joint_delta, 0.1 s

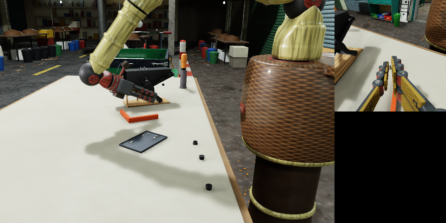R joints -3 72 10 62 -31 95 -20, 559 -118 97, -72 -55 -43, -61 79 0, 6. Torso joints 297. Base. Camera 467 991 400, 2 -95 -31, -100 -2 1

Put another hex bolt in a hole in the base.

R528352530636509346478494 T502 B500500500
